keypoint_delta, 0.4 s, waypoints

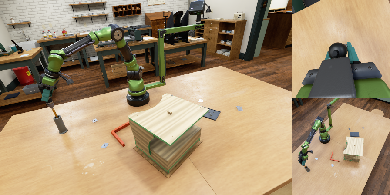R -548 349 687, -51 85 -11, -17 2 98, 36. Camera 1350, -4 50 86, 100 9 0

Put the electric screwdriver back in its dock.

R500551500500500510503500490
